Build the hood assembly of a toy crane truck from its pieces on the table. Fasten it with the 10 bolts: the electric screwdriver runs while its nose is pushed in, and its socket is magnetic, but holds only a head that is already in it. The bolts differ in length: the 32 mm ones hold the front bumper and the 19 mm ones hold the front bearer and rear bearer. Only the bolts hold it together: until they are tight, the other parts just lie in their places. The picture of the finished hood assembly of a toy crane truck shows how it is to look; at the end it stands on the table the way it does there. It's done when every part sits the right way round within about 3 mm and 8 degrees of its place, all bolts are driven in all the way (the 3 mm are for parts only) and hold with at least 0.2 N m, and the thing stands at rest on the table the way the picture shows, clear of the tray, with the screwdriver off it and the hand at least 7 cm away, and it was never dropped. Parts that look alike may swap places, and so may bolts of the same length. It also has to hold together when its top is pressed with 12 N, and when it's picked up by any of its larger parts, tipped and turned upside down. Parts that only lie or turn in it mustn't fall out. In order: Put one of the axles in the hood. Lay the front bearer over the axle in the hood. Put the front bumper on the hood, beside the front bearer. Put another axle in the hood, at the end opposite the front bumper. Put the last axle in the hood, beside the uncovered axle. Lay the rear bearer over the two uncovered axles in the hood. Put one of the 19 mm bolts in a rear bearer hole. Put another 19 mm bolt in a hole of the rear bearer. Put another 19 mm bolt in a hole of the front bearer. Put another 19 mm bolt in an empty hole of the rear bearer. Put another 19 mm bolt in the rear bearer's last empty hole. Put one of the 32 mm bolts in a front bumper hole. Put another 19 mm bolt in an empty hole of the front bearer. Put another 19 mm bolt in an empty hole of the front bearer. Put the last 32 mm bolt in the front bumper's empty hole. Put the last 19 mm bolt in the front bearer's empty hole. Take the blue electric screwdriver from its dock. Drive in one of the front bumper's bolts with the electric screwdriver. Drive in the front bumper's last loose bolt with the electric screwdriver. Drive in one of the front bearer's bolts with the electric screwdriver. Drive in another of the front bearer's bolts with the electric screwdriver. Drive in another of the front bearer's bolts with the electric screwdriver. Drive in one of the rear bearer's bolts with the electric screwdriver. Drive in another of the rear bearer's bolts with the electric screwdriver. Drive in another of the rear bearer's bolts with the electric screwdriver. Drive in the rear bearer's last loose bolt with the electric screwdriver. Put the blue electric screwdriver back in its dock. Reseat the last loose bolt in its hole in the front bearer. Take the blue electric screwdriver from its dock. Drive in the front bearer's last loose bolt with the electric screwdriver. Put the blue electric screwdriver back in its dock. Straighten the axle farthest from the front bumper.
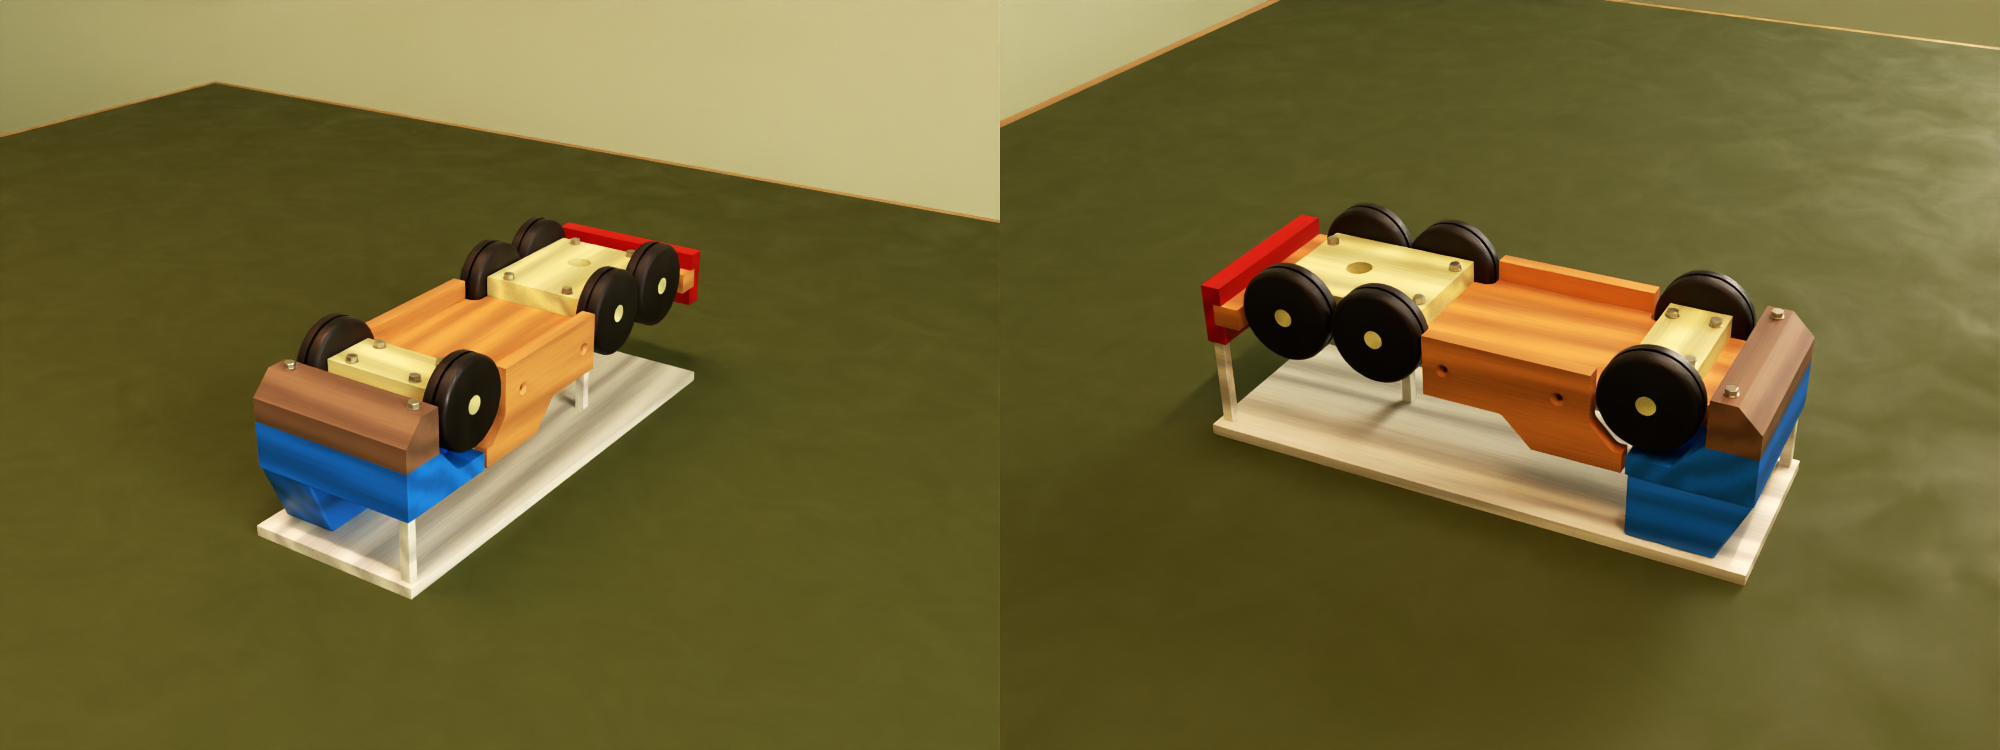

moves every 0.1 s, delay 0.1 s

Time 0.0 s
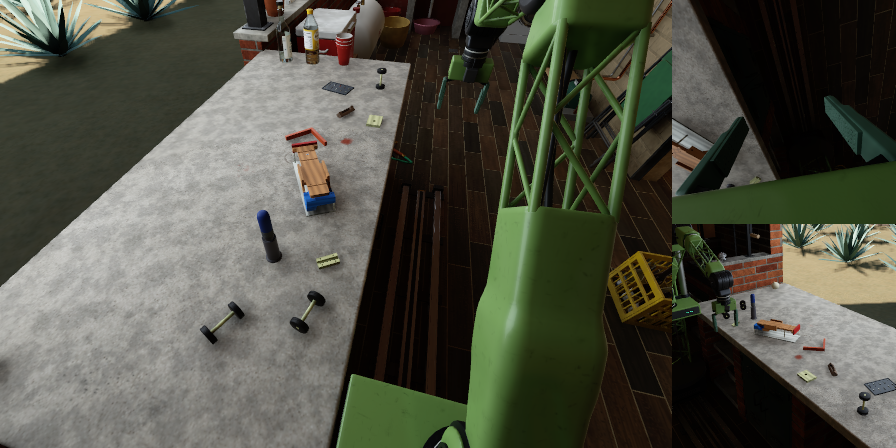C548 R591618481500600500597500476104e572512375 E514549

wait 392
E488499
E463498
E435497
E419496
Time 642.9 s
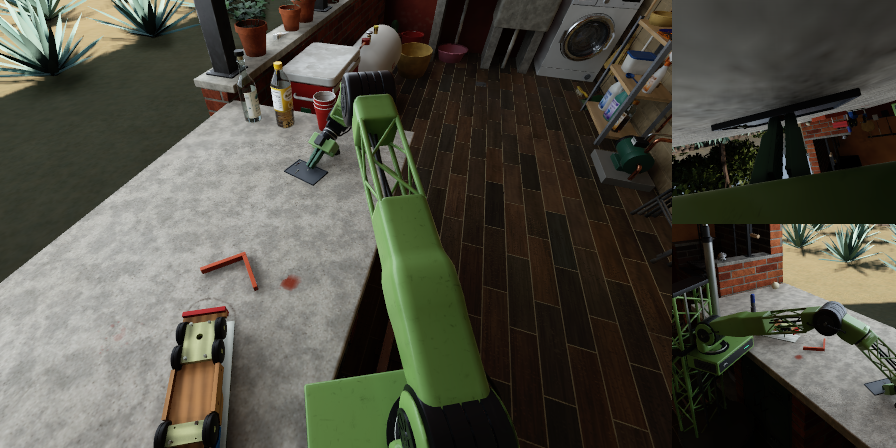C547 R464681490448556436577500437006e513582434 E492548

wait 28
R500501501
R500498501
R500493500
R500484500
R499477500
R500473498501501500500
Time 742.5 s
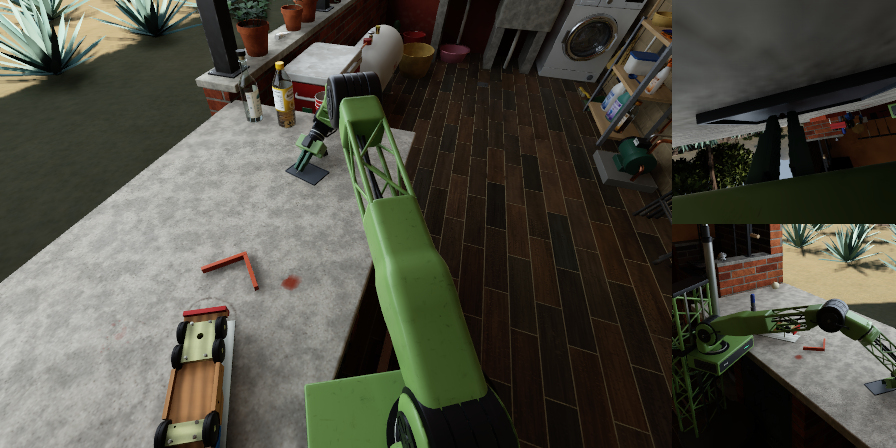C547 R454681485453557433582500442011e505583433 E492548

R500502500500500500495
hold
hold
hold
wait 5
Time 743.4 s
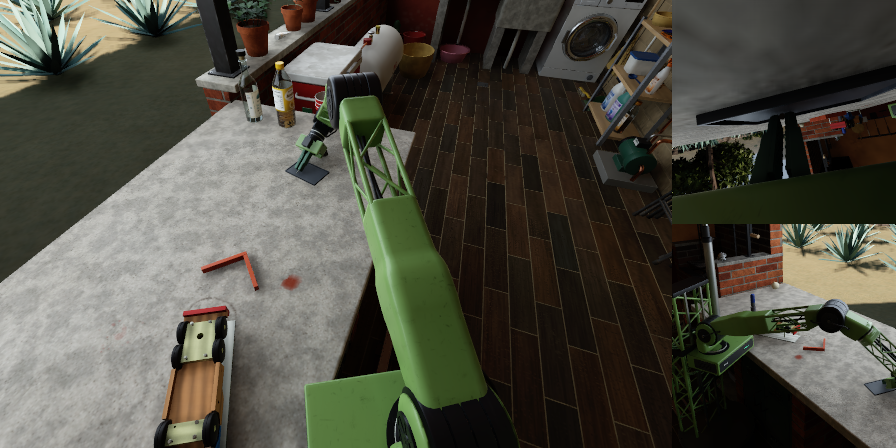C547 R454681485452556433582500442006e505583433 E492548

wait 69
R500501500
R500497499
R500493499
R500485500
R500480501
R501476500
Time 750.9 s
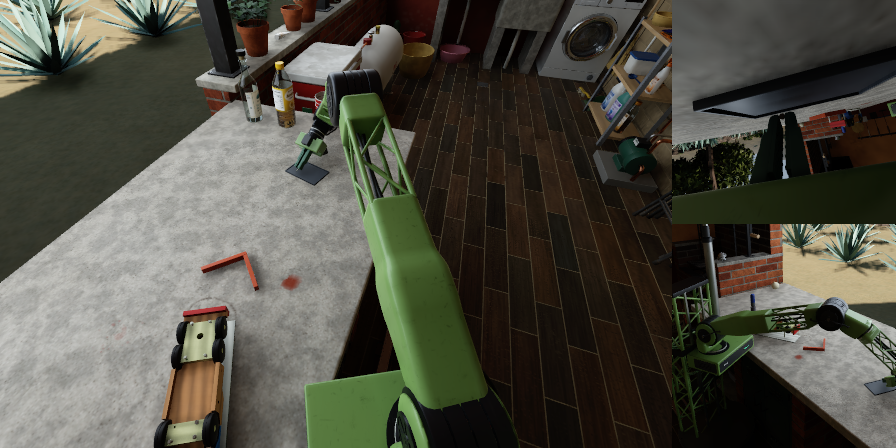C547 R454677485452557433582500442006e505579432 E492548

R501476500
R500482500
R499489500
hold
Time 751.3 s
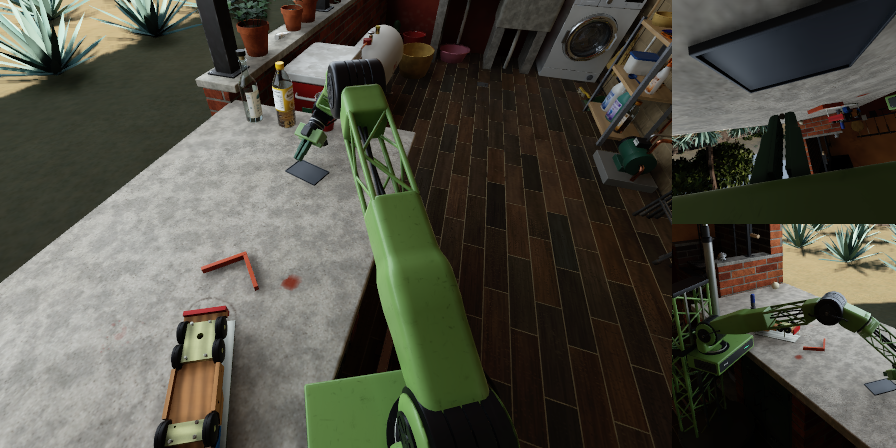C547 R454668485453557433582500442006e505573430 E492548

R500498500
R500500500
hold
hold
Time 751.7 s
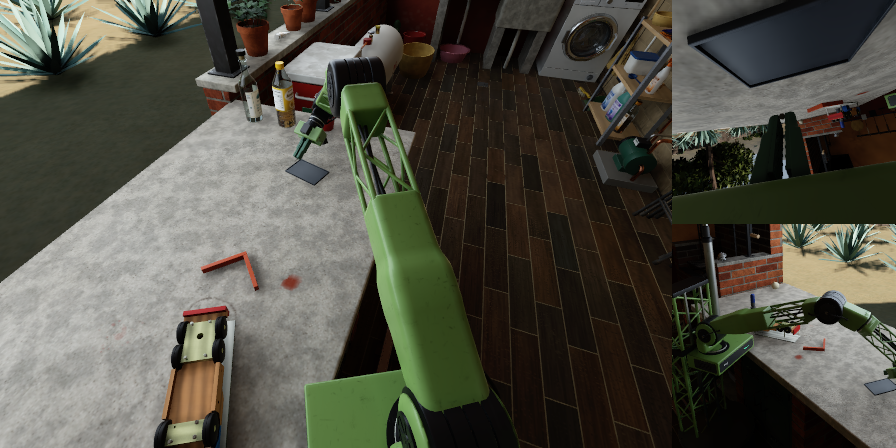C547 R454667485452557433582500442006e505573430 E492548

hold
B496502501
B487506502
B477512503
B469517505
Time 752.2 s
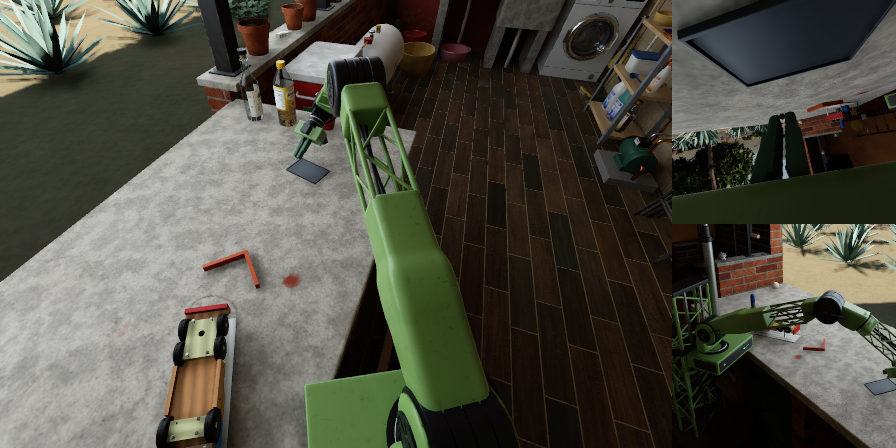C547 R454667485452556433582500442006e505573430 E492548

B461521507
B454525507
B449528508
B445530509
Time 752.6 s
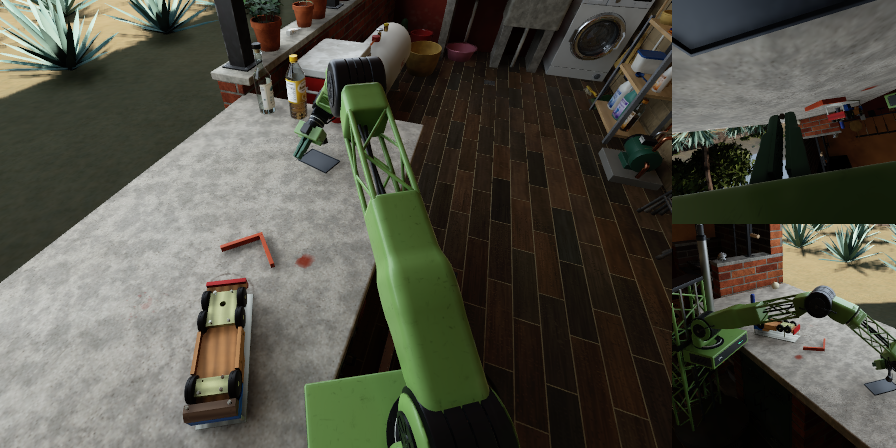C547 R454667485453557433582500442006e504573426 E492548

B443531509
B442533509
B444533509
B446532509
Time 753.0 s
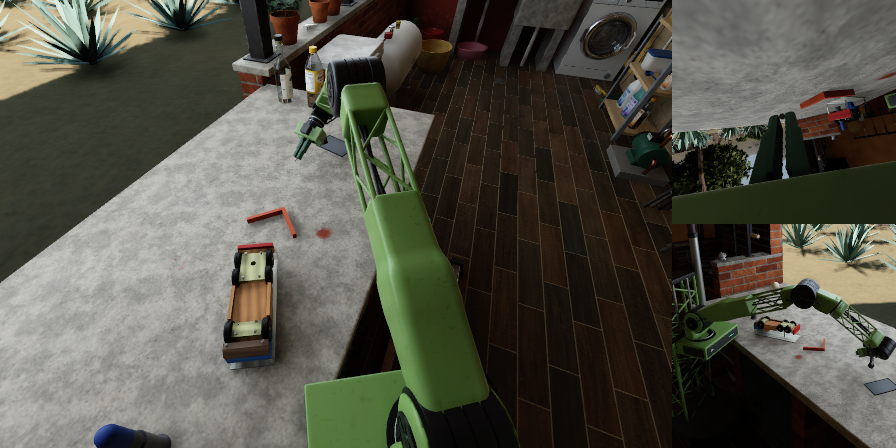C547 R454667485453557433582500442007e505573430 E492548

B450529508
B456527507
B463524507
B470518506
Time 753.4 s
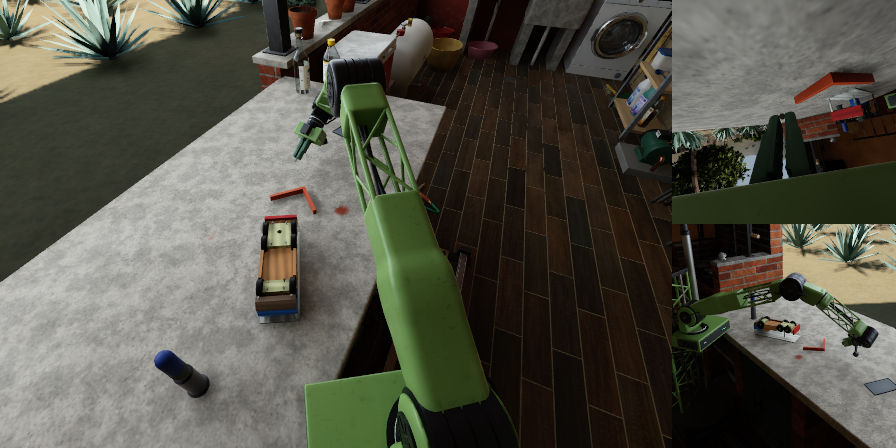C547 R454667485453557433582500442006e506573430 E492548

B478513504
B487508501
hold
hold
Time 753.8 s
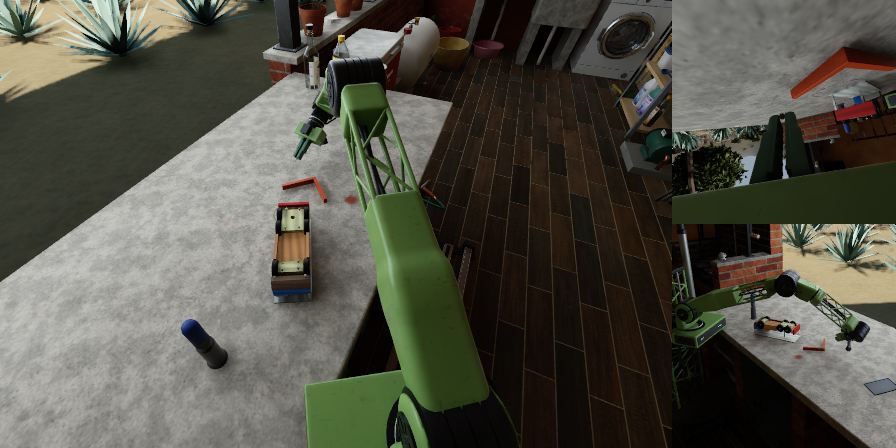C547 R454667485453557433582500442006e505573430 E492548

hold
hold
hold
hold
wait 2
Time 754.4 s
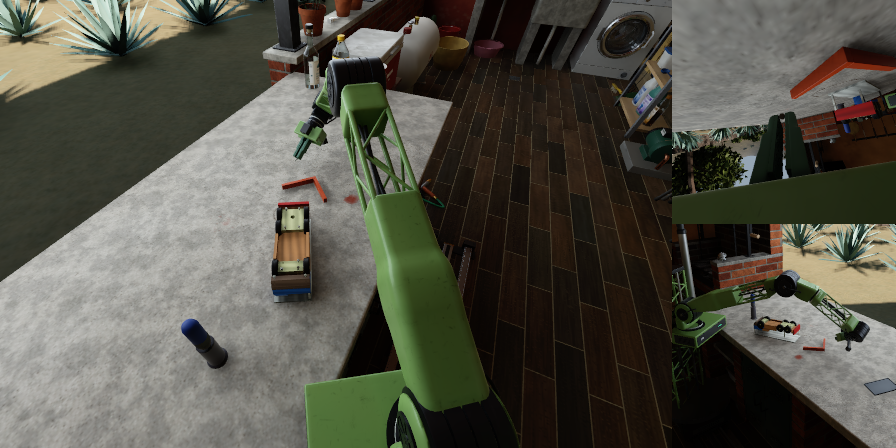C547 R454667485453557433582500442006e505573430 E492548

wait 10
R500497500
R501493499501500499500
R505488496504498496500
R510483491508495492500
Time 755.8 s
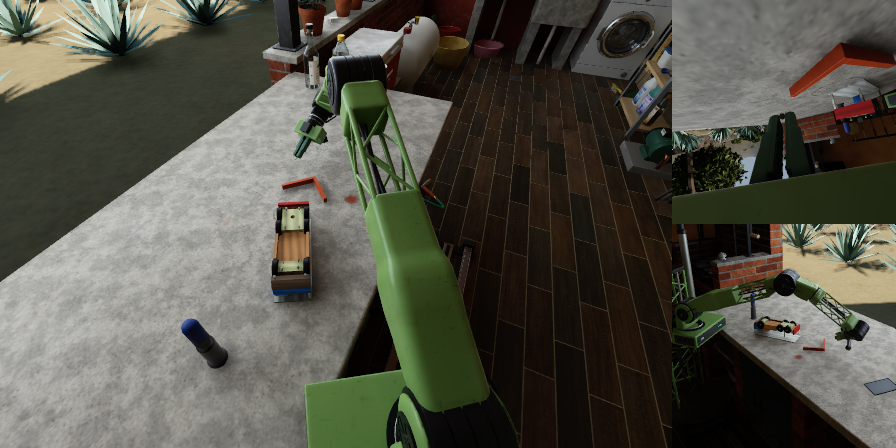C547 R455663484456561434583499444006e505569428 E492548

R517481486512492488500
R527481482516489483500
R533485481519485481500
R535487482519482480500
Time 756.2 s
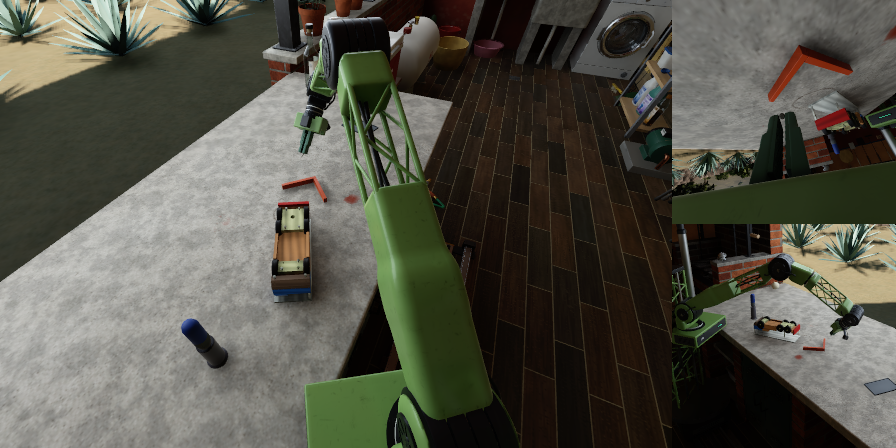C547 R467656476485583447591490459006e503546416 E492548

R535489486519481481500
R535489488518479482500
R533490490517476484500
R530492493516475485500
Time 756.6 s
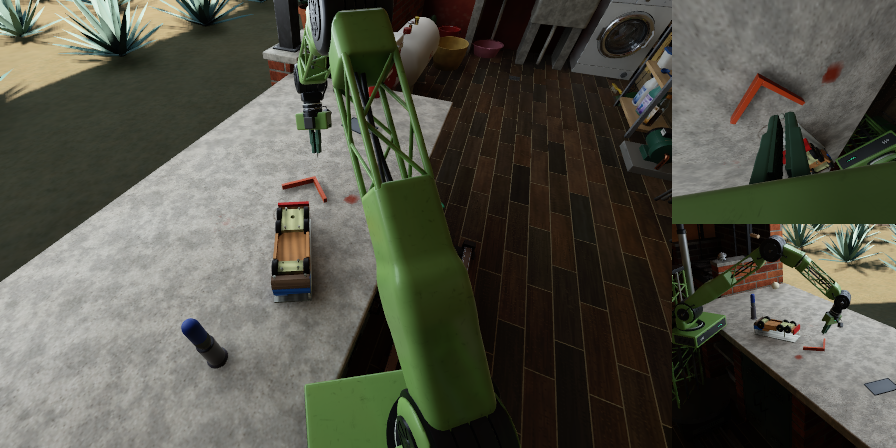C547 R482652471520594471596475485006e499526402 E492548

R526492494514474486500
R521493495513472488500
R516493496512471490500
R510492495510470491500
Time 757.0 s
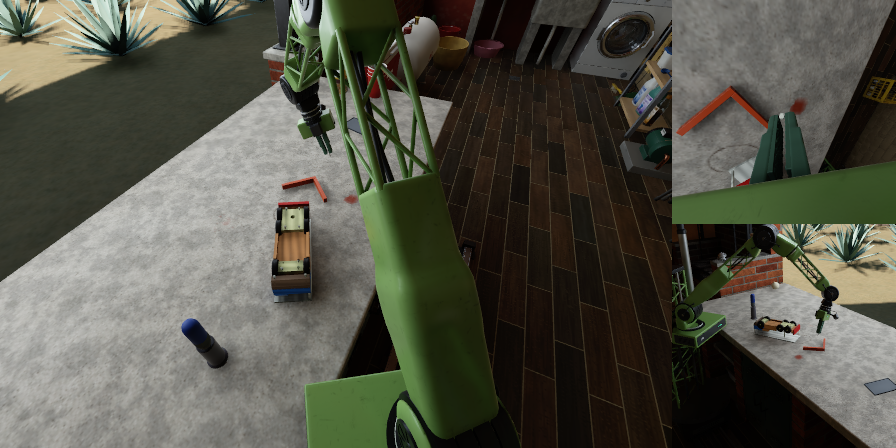C547 R491649469540592502590460518006e496514389 E492548

R504494495508469492500
R499495495507469493500
R495495492506469495500
R490495489504468497500
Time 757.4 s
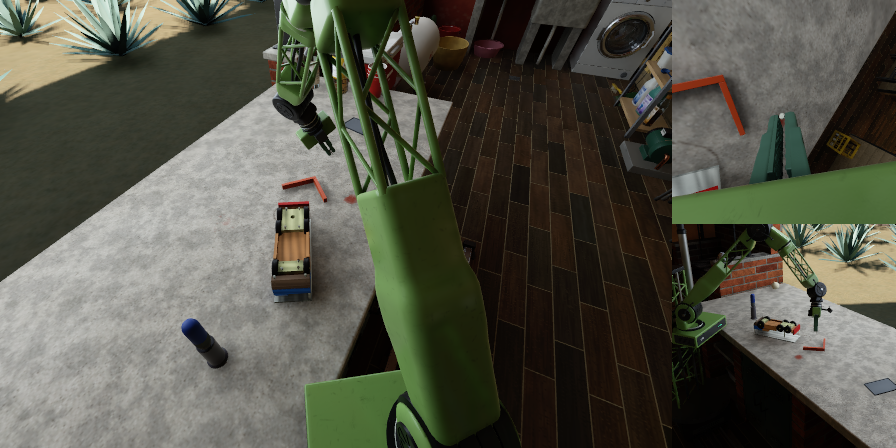C547 R491647467541587528572450548006e494505379 E492548

R485496486502468498500
R482497483501468499500
R480498479500468500500
R478498474499469501500
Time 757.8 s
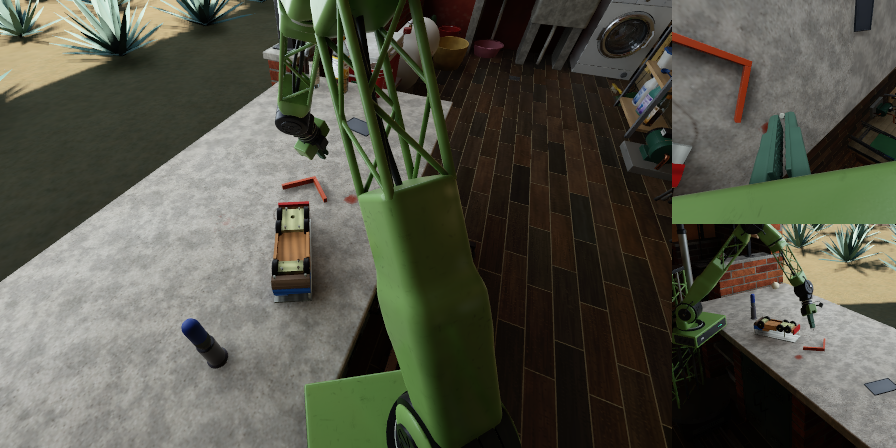C547 R482645458521586547536448578006e495497369 E492548

R475500466497471503500
R473500457494473506500
R475500451493478508500
R477501448492484509500
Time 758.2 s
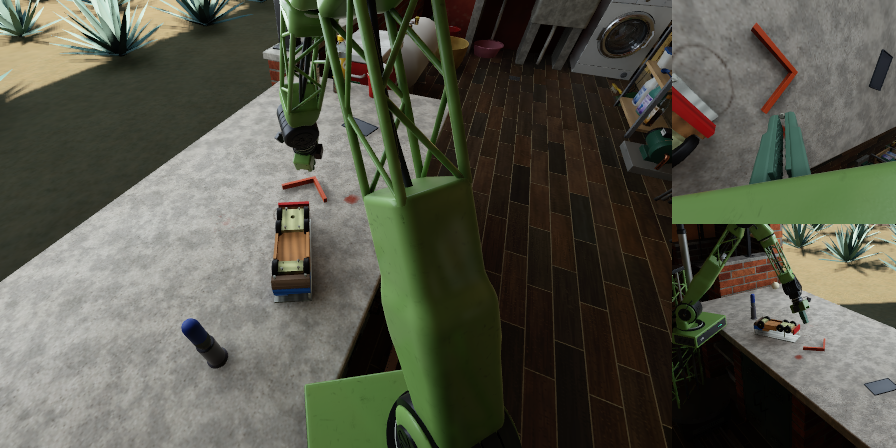C547 R472645442499589545510455589006e498489359 E492548

R478502446490488511500
R479502446489489514500
R481503446489489514500
R483504445489488512500
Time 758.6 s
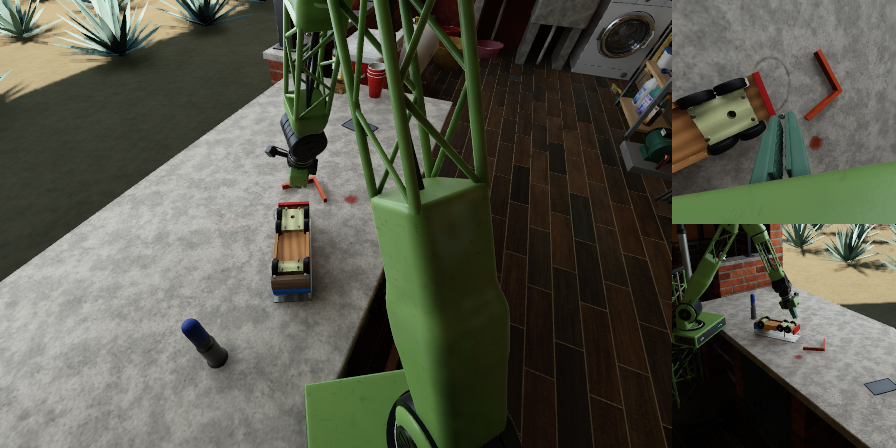C547 R462646415474593527498472596006e501484351 E492548

R485505444489485509500
R489505443490481507500
R492505442490479506500
R496505441489477505500
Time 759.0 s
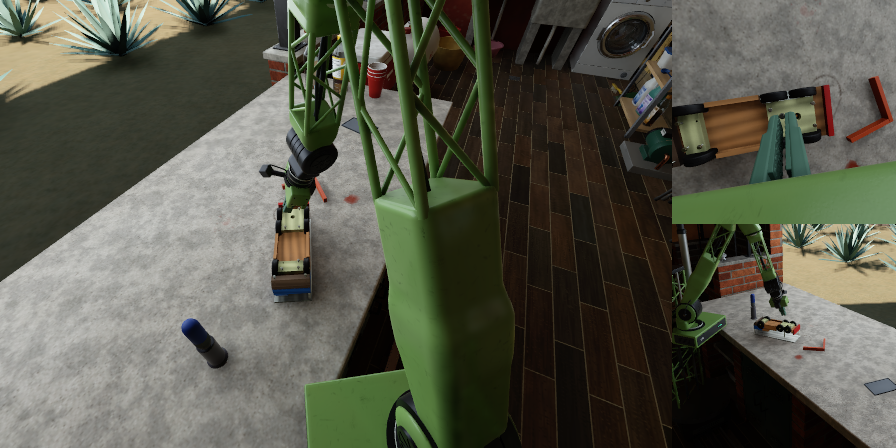C547 R458647392462592507476483596006e502482348 E492548

R500507444489477504500
R503508449489479503500
R504510458490484502500
R504513470492489500500
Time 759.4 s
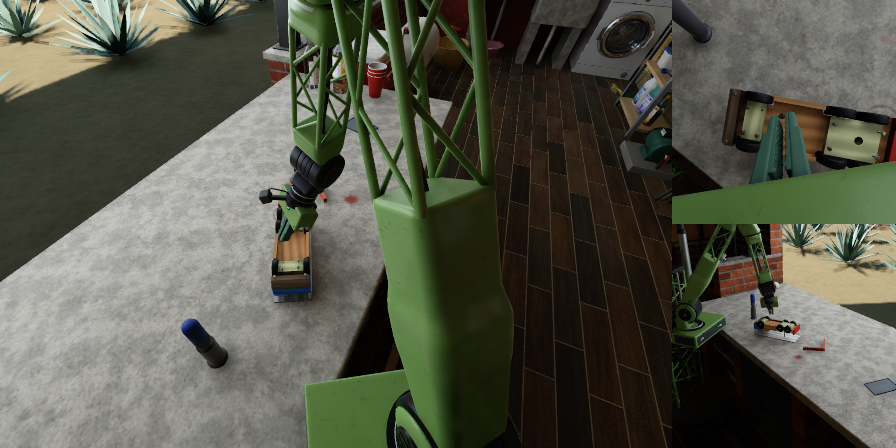C547 R459650370459589481449495586006e501483351 E492548

R503514483494494500500
R501514493497497500500
R501512498
R500508499
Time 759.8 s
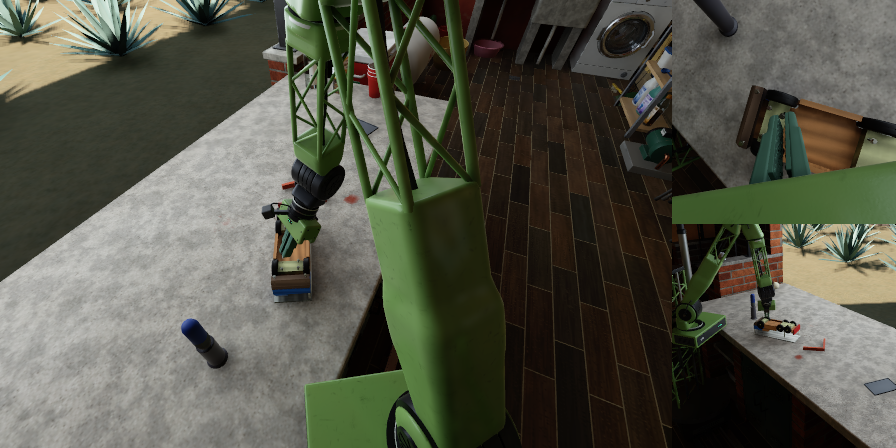C547 R460656365461588474443499582006e497488356 E492548

R500504500
hold
hold
hold
hold
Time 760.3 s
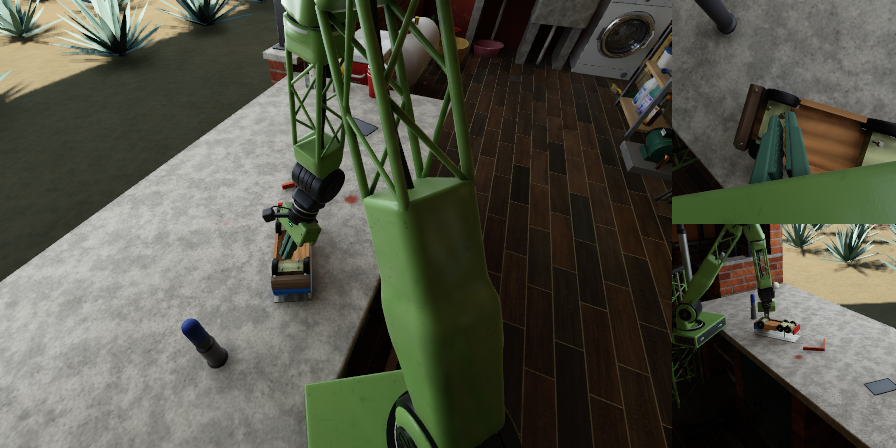C547 R460657365461588474443500582006e497488357 E492548

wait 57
R499501500
R498502499
R498503498500500501500
R499503499
R500503500
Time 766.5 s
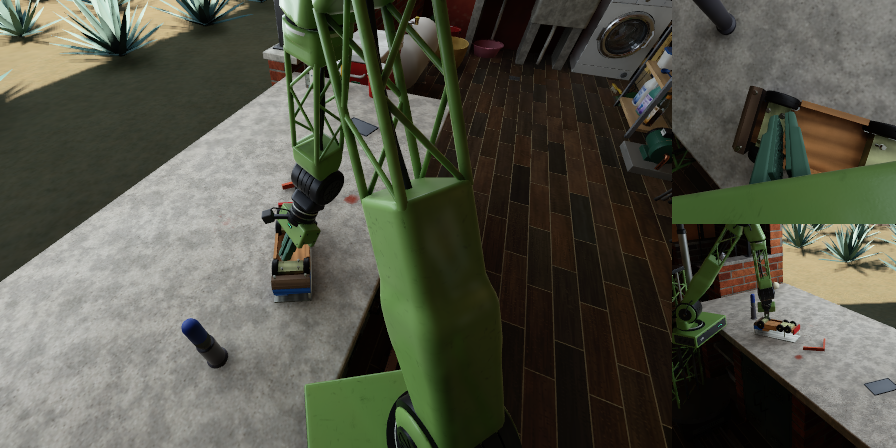C547 R460658364460588474443499582006e496489358 E492548

R500503500
hold
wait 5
R500501500
R500502500
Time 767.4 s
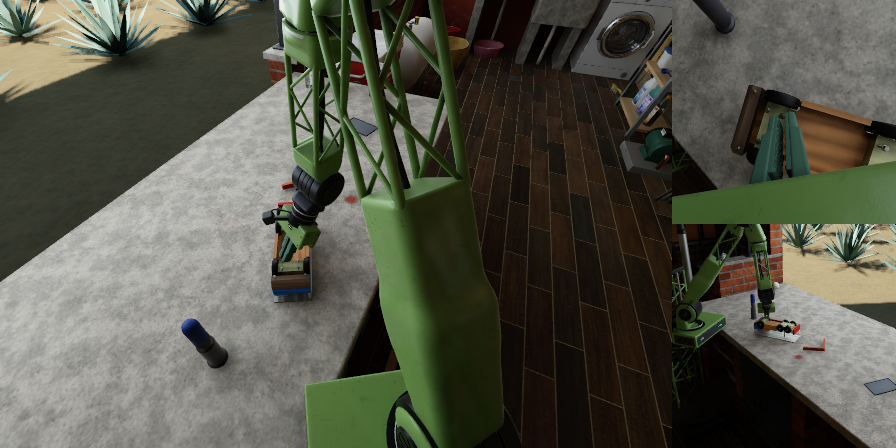C547 R460659364460588474443499582006e495490359 E492548

R500503500
R500503500
R500504500
R500503500
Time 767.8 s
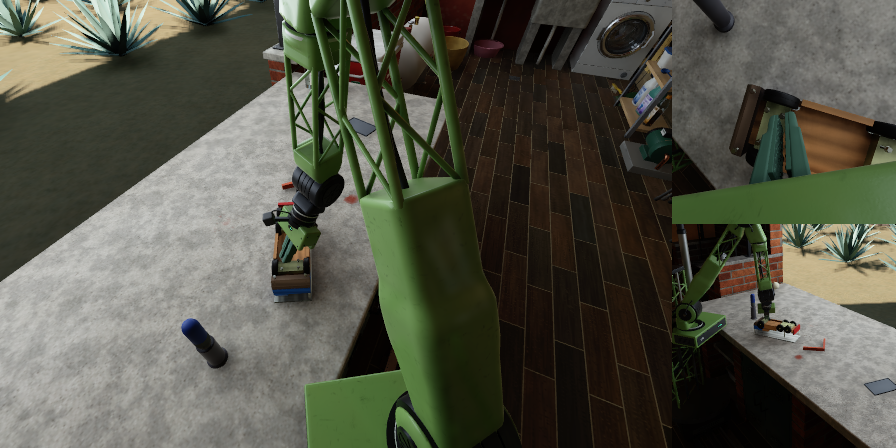C547 R460660364460588474443499582006e495491361 E492548

R500503500
R500503500
hold
hold
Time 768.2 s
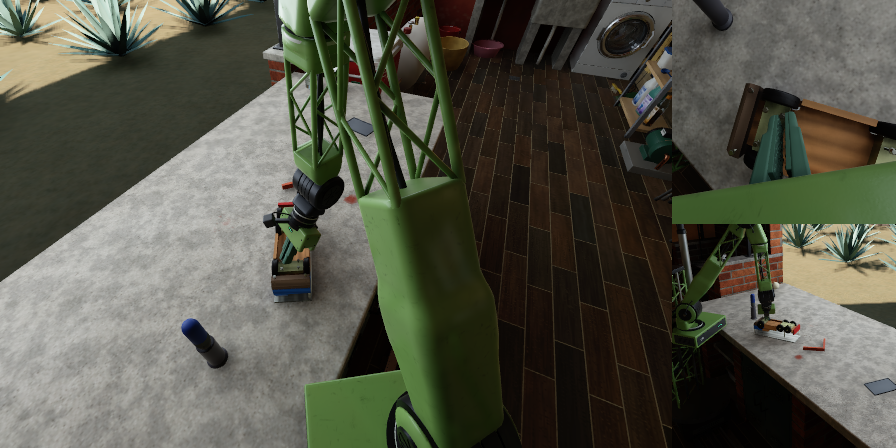C547 R460661364460588474443499582006e494492362 E492548

hold
hold
hold
R500501500500500500504
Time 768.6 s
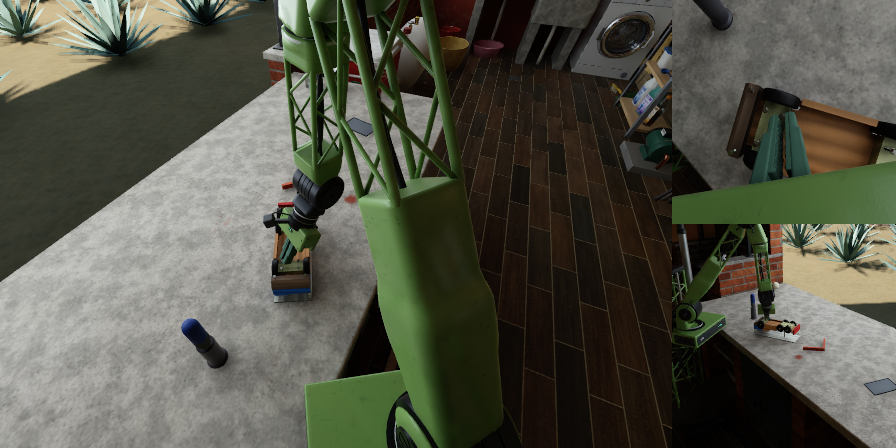C547 R460661364460588474443499582006e494492362 E492548

hold
hold
hold
hold
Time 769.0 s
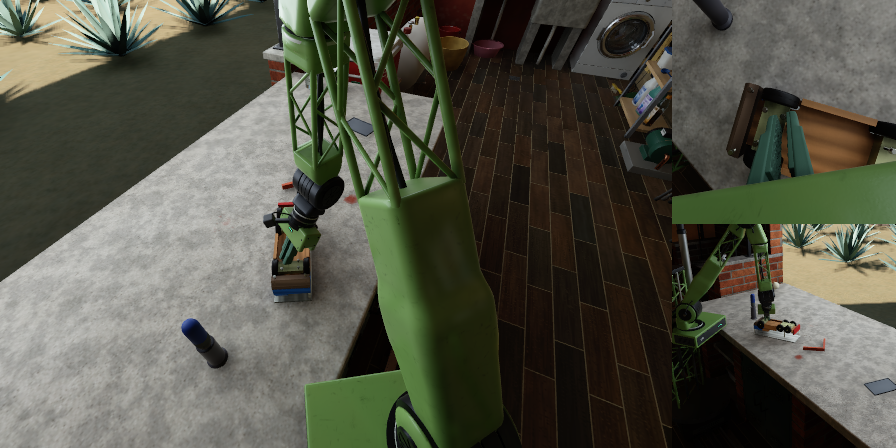C547 R460661364460588474443499582010e494492362 E492548

hold
hold
hold
hold
